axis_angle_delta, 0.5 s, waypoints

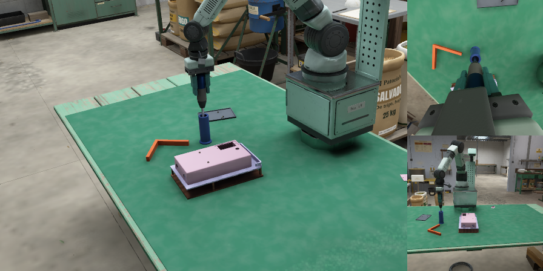R 384 -244 213, 1 0 -100, -99 17 -1, 35. Camera 1069 1182 854, -38 -80 -46, -88 46 -8

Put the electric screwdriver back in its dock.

position: 0.0 0.1 -4.2; rotation: 0.12 -0.28 0.95 0.1; gripper: 2.5
